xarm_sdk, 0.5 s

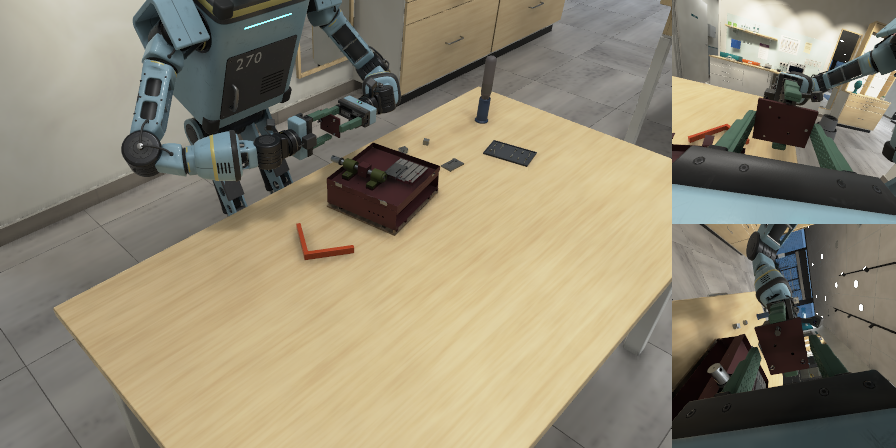R 396 -21 978, 2 100 0, 0 0 100, 68. L 398 1 979, -2 -100 1, -100 2 1, 76. Base. Camera 1433 -1020 1768, -55 55 -62, 71 71 0
right.set_servo_cartesian([395.7, -20.5, 978.4, 90.2, 0.1, 179.1])
right.set_gripper_position(522)
left.set_servo_cartesian([398.2, 1.5, 978.8, 49.3, -89.3, 39.3])
left.set_gripper_position(586)
base.move(0.0, 0.0, 0.0)

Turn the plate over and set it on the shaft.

right.set_servo_cartesian([394.7, -69.8, 978.9, 90.2, 0.1, 179.1])
right.set_gripper_position(618)
left.set_servo_cartesian([398.1, 1.6, 979.5, 43.7, -89.2, 45.0])
left.set_gripper_position(511)
